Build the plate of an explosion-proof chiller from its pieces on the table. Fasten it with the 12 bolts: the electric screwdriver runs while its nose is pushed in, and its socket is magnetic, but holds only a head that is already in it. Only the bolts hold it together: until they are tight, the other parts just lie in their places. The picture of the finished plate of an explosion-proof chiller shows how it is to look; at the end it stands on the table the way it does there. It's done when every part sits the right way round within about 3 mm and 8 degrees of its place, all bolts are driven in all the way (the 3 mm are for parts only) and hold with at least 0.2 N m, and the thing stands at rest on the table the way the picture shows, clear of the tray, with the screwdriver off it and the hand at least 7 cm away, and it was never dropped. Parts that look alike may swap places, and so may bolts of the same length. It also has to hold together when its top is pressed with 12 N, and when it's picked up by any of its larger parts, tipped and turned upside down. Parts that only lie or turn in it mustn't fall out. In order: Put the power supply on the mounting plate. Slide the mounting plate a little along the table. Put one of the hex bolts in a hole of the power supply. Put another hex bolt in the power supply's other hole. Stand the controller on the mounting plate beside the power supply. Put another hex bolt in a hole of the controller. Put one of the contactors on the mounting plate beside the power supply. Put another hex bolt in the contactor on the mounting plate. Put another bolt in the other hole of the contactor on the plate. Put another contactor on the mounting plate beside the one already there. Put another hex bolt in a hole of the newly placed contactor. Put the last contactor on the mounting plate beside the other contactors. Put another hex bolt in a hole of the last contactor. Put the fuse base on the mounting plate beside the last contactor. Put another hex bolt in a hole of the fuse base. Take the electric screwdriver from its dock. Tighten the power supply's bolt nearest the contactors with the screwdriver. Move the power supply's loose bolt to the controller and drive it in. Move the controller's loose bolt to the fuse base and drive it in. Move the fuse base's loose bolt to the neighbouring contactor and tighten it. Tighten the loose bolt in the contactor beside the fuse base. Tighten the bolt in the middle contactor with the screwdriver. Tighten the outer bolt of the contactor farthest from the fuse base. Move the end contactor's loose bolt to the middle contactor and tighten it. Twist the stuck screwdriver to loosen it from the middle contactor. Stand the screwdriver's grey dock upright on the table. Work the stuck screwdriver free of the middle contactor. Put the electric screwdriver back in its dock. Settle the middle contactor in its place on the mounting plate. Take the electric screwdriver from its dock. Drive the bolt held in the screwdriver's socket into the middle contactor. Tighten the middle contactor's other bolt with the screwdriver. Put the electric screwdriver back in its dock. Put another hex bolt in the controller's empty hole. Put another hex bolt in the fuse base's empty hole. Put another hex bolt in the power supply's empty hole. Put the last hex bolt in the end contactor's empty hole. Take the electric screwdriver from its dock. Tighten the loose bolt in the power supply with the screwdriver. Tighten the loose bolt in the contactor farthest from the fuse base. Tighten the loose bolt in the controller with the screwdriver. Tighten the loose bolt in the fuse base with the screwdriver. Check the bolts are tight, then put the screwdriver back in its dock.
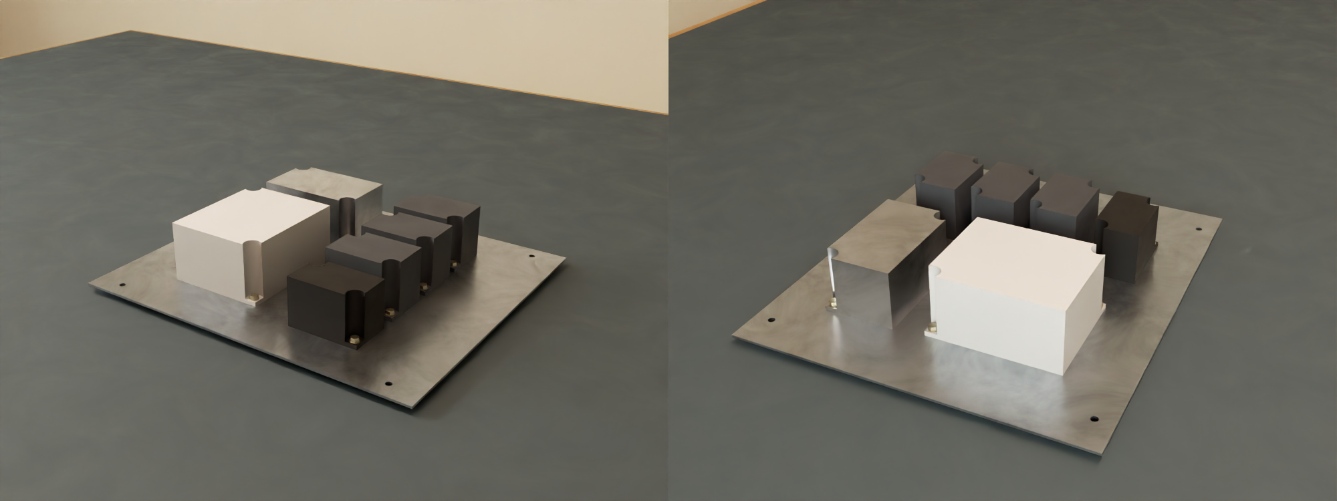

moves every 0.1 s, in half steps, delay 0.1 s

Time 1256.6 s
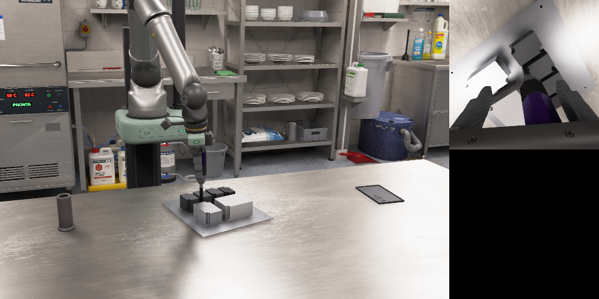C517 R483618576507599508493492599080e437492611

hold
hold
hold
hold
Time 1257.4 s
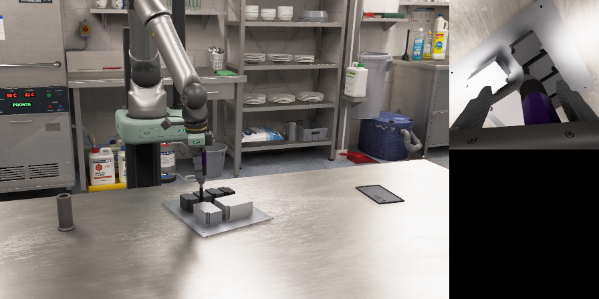C517 R483618576507599508493492599080e437492611

R500500500500498500476
R500498503498496501500
R501498504496496501500
R503496503493492501500
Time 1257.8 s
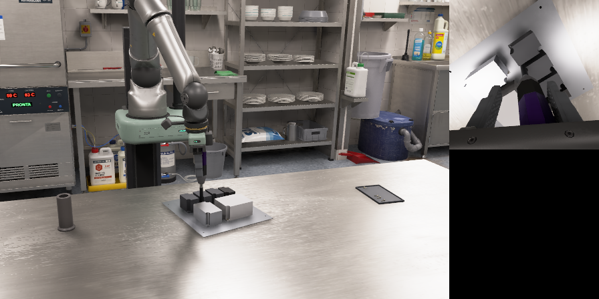C517 R483618577507600507491493599056e437492611

R504494505491488502500
R505494509490488503500
R505494509491490502500
R504496505494492502500
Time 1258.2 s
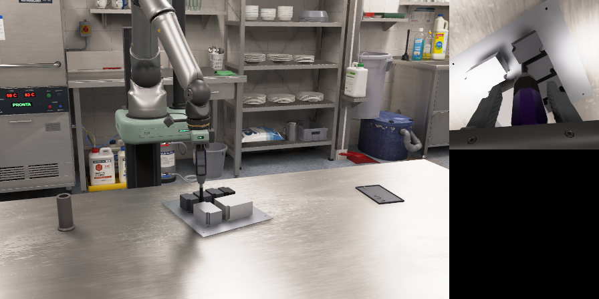C517 R484617579505600501482500598056e440489615

R503498503497494503500
hold
hold
hold
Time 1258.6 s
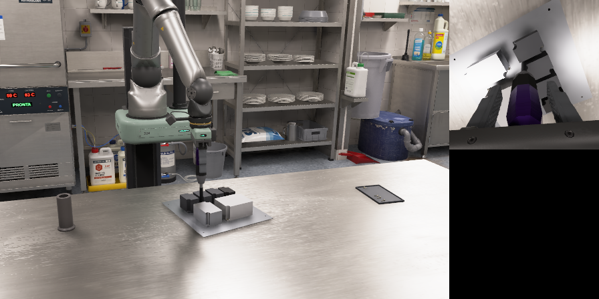C517 R484617579503600499479502598056e442488616

hold
hold
hold
hold
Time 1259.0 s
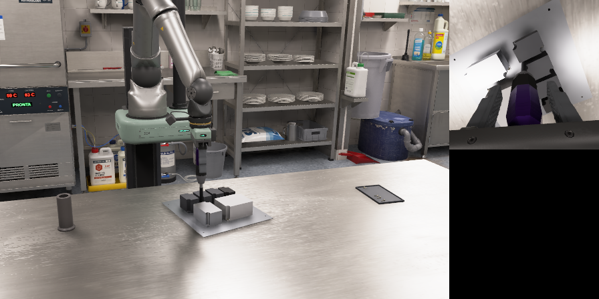C517 R484617579503600499479502598056e442488616

hold
hold
hold
hold
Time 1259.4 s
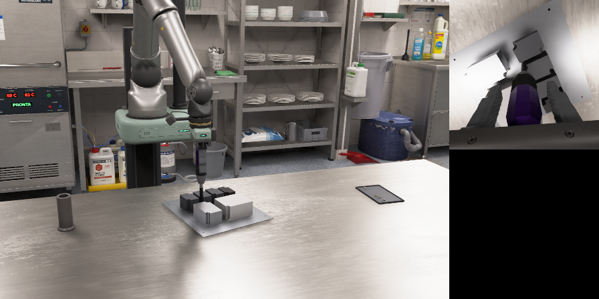C517 R484617579504600499479502598056e442488616

hold
hold
hold
hold
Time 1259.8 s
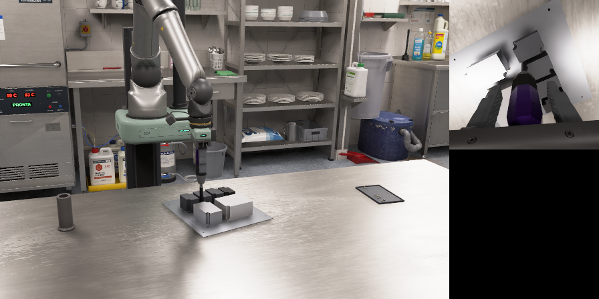C517 R484617579504600499479502598056e442488616

hold
hold
hold
hold
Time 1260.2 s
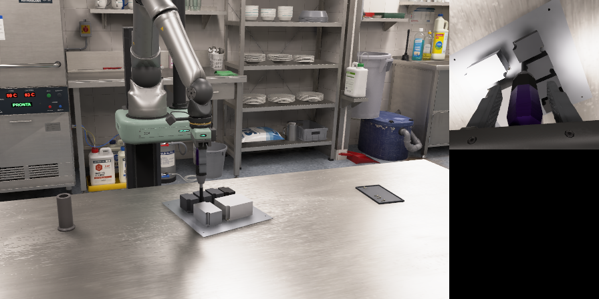C517 R484617579504600499479502598056e442488616

hold
hold
hold
hold
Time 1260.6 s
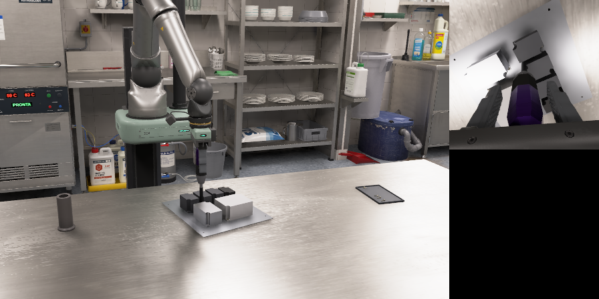C517 R484617579504600499479502598056e442488616

hold
hold
hold
hold
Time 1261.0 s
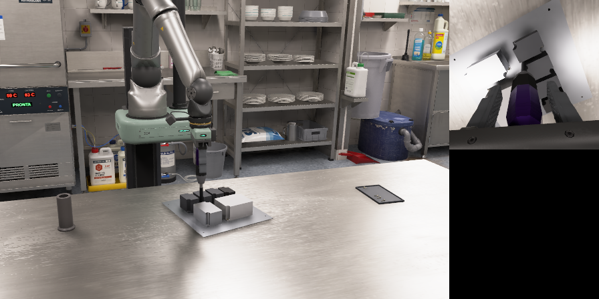C517 R484617579504600499479502598056e442488616

hold
hold
hold
hold
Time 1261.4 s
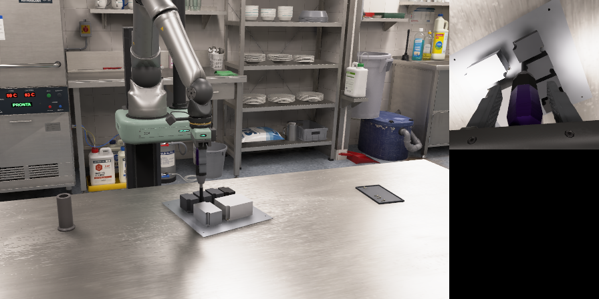C517 R484617579504600499479502598056e442488616

hold
hold
hold
hold
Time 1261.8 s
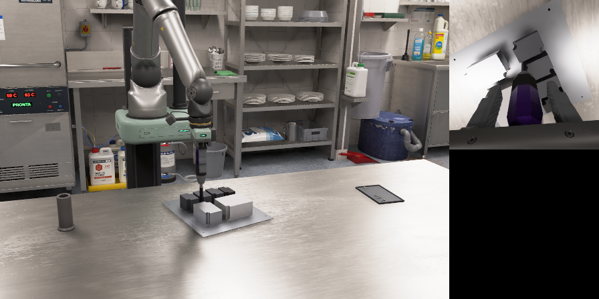C517 R484617579504600499479502598056e442488616

hold
hold
hold
hold
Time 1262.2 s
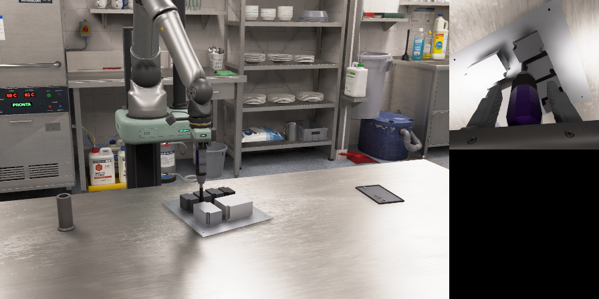C517 R484617579504600499479502598056e442488616

hold
R500500500498498501500
hold
R500500500498498501500
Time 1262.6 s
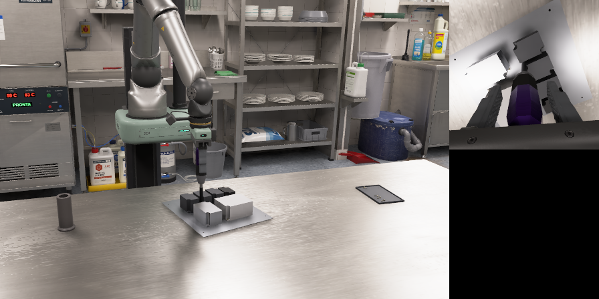C517 R484617579503600498478502598056e442488616

hold
hold
hold
hold
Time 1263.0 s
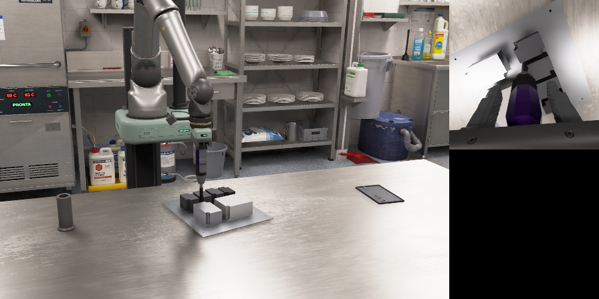C517 R484617579503600498478503597056e442487617

hold
hold
hold
R500500500500500500460
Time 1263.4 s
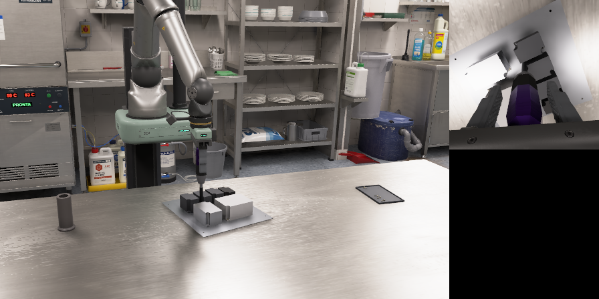C517 R484617579503600498478503597056e442487617

R500500500500500500460
R500500500500500500460
hold
R500500500
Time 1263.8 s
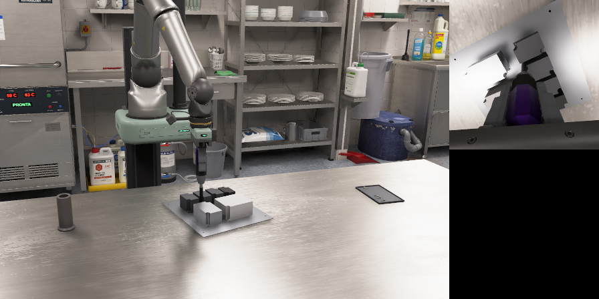C517 R484617579502600498478502597030e442487617

hold
hold
hold
hold
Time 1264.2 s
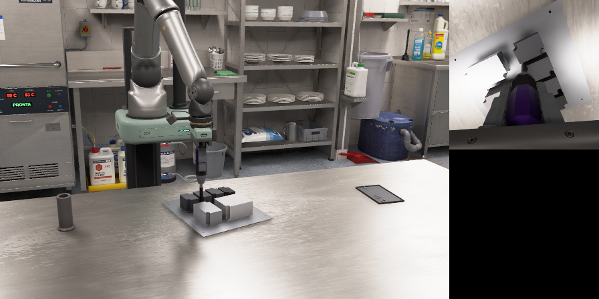C517 R484617579502600497478503597030e443487617

hold
hold
hold
R502498499
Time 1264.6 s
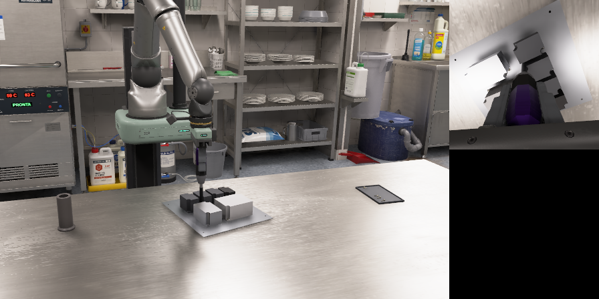C517 R484617579502600498478503597030e443487617

hold
hold
hold
hold
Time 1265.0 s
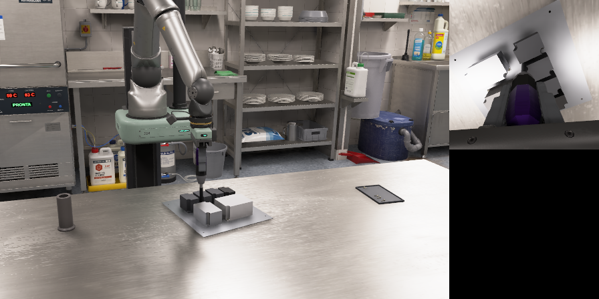C517 R484617579502600498478503597030e443487617

hold
hold
hold
R502502499
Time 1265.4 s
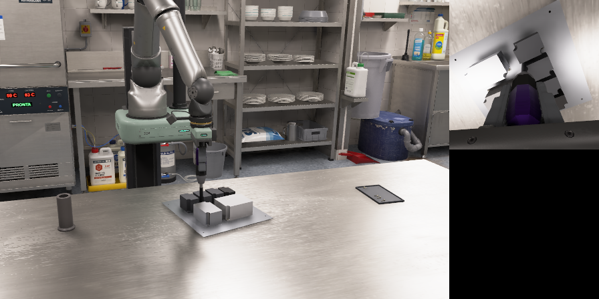C517 R484617579502600498478502597031e443487617

R500498500
R502496499
R502492499
R501490502
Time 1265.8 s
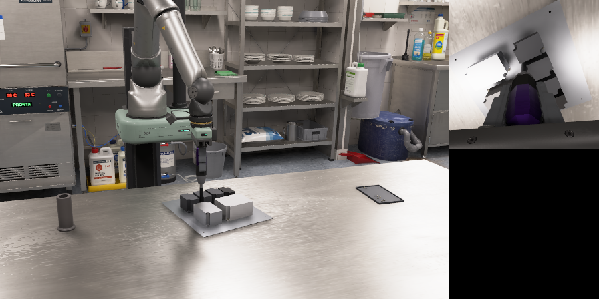C517 R484617579502600498478503597031e443487617

R503488500
R502484499
R502484499
hold
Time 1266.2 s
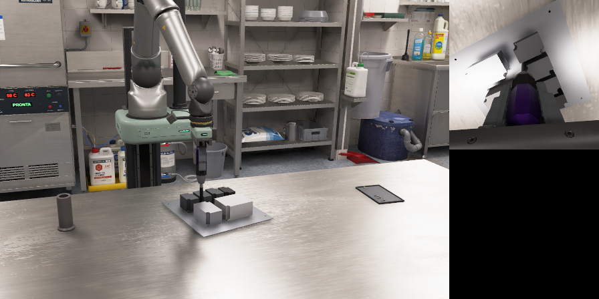C517 R484616579502600498478502597031e443487617

hold
hold
hold
hold
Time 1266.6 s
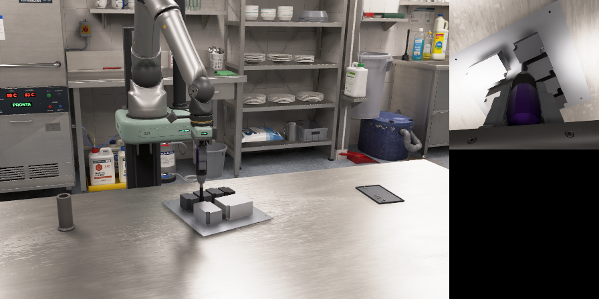C517 R484616579502600498478503597031e443487618

hold
hold
hold
hold
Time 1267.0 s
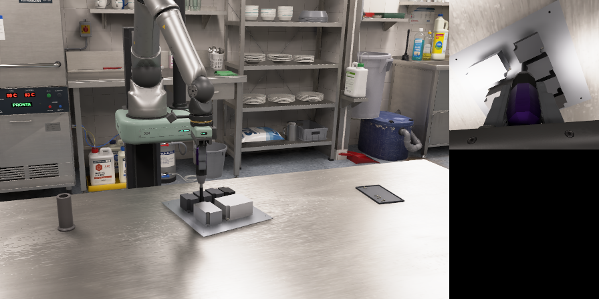C517 R484616579502600498478502597031e443487618

hold
hold
hold
R501494502
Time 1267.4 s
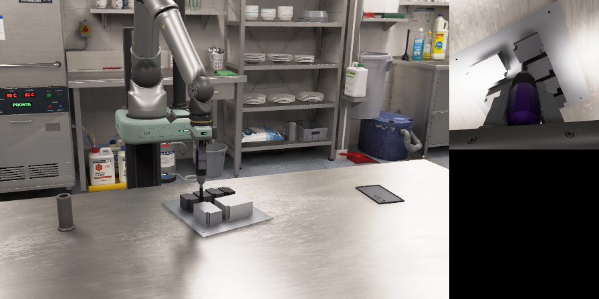C517 R484616579502600498478503597030e442487618

R500492500
hold
hold
hold
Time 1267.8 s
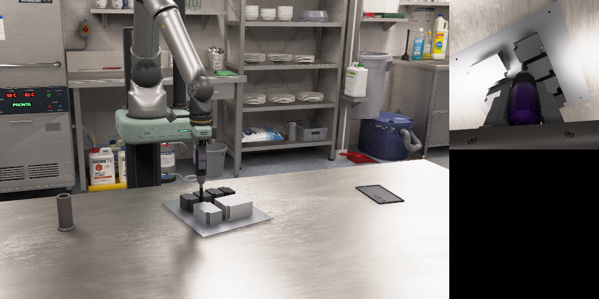C517 R484615579502600498478503597031e442487617

hold
hold
hold
R502496499
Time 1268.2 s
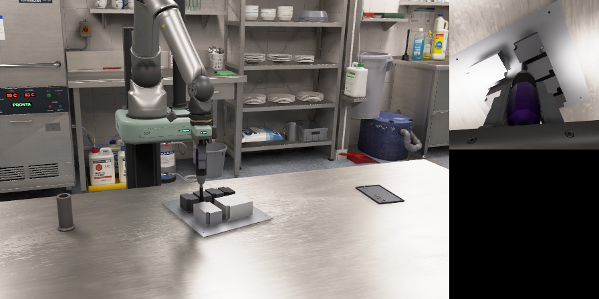C517 R484615579502600498478502597031e442486618

hold
hold
hold
hold
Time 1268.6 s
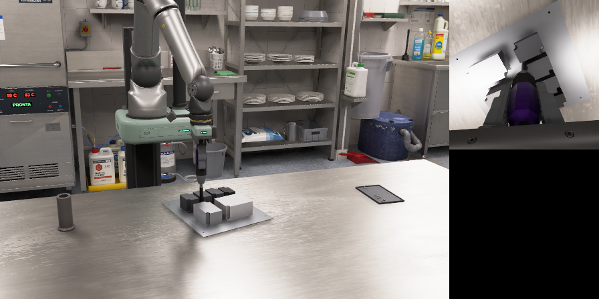C517 R484615579502600498478502597030e442486618

hold
hold
hold
hold
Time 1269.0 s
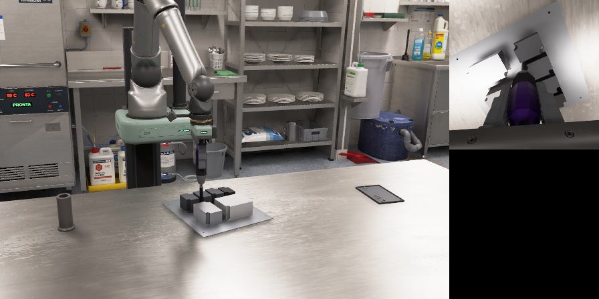C517 R484615579502600498478502597031e442486618

hold
hold
hold
hold
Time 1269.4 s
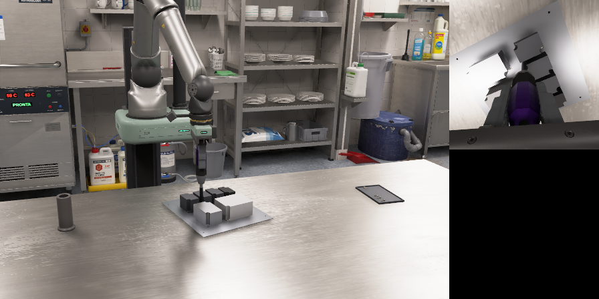C517 R484615579502600498478503597030e442486618

hold
hold
hold
hold
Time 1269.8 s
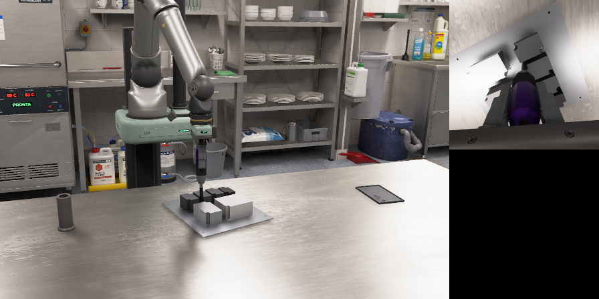C517 R484615579502600498478502597030e442486618

hold
hold
hold
hold
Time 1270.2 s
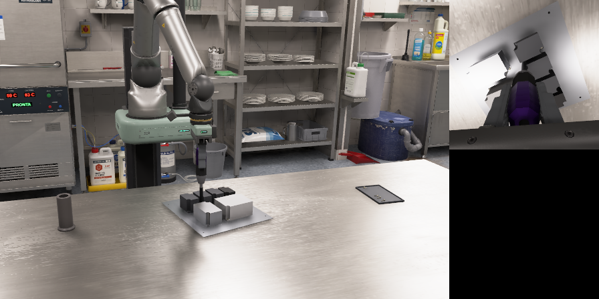C517 R484615579502600498478503597030e442486618

hold
hold
hold
hold
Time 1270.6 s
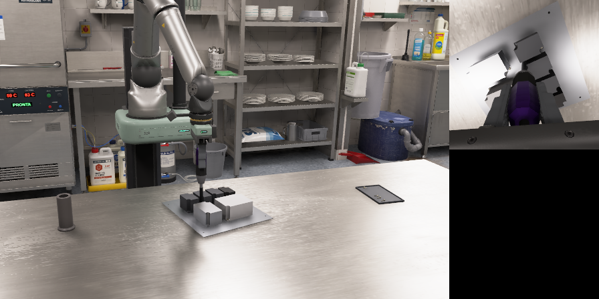C517 R484614579502600498478503597030e442486618

hold
hold
hold
hold
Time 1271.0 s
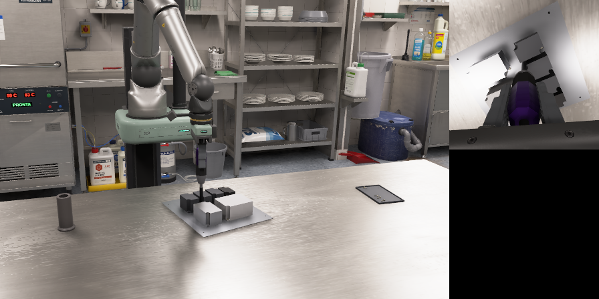C517 R484614579502600498478502597030e442486618

hold
hold
hold
hold
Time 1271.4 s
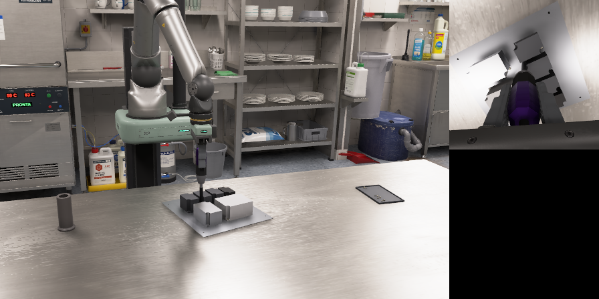C517 R484614579501600498478503597030e442486618

hold
hold
hold
hold
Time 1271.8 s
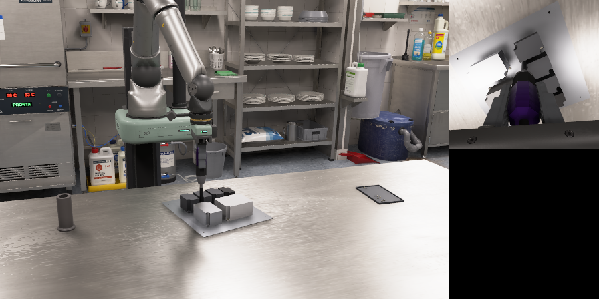C517 R484614579502600498478503597030e442486618

hold
hold
hold
hold
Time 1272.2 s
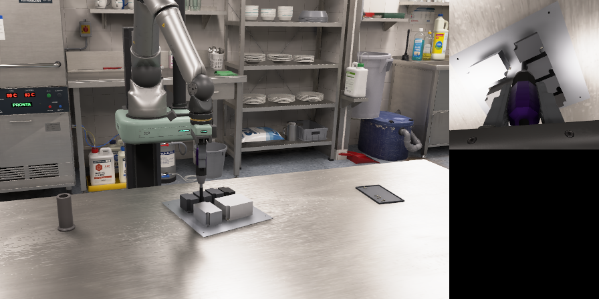C517 R484614579502600498478502597031e442486618

hold
hold
hold
hold
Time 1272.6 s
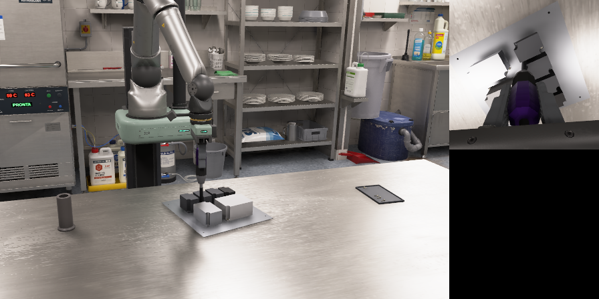C517 R484614579502600498478502597031e442486618

hold
hold
hold
R503504500500500497532
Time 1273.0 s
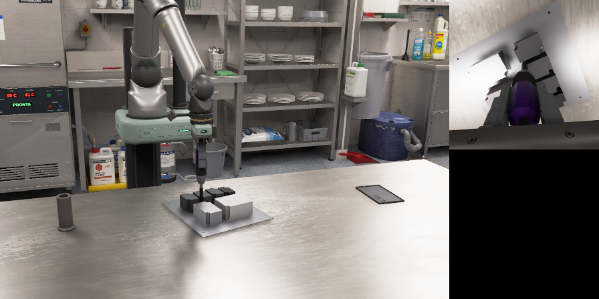C517 R484614579502600498478503597031e442486618

hold
hold
hold
R498500501
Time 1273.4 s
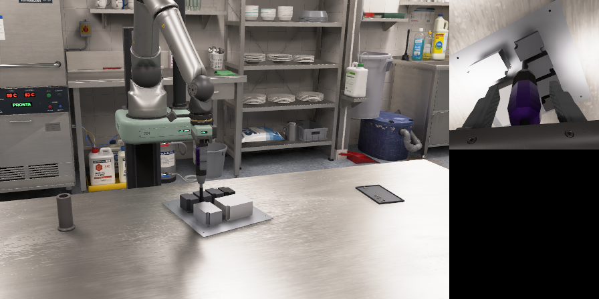C517 R485615579503600498478503597062e442486618

hold
hold
hold
hold
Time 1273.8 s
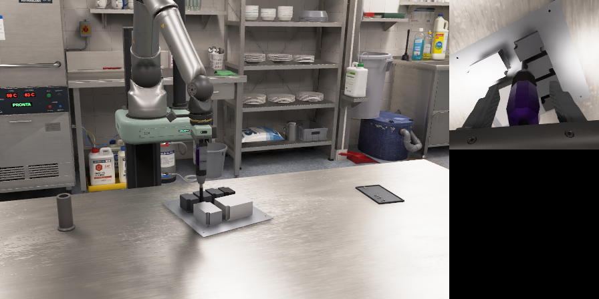C517 R484615579503600498478503597062e442486618

hold
hold
hold
hold
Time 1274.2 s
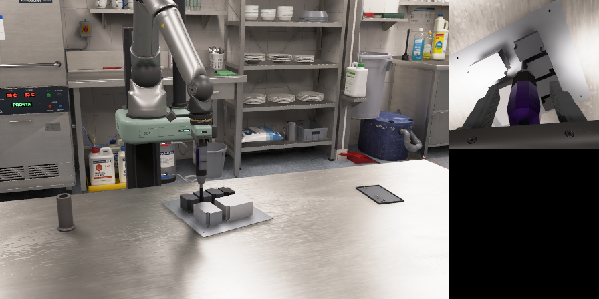C517 R484615579503600498478503597062e442486618

hold
hold
hold
hold
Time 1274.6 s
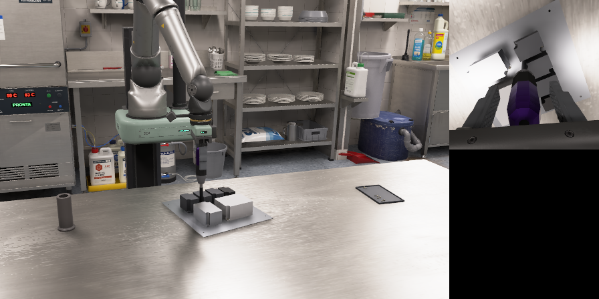C517 R484615579503600498478503597062e442486618

hold
hold
hold
hold
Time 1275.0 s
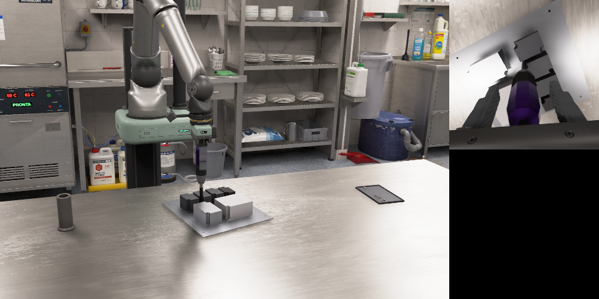C517 R484615579503600498478503597062e442486618

hold
hold
hold
hold
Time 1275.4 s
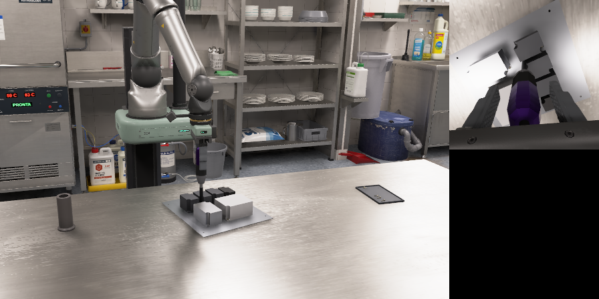C517 R484615579503600498478503597062e442486618

hold
hold
hold
hold
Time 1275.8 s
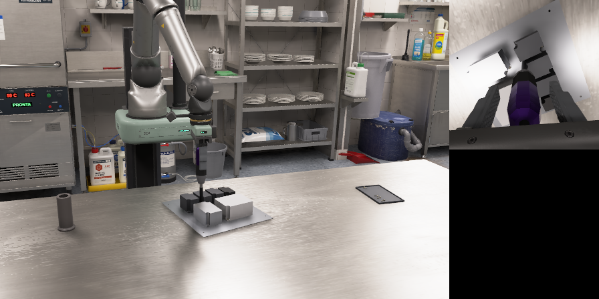C517 R484615579503600498478503597062e442486618

hold
hold
hold
hold
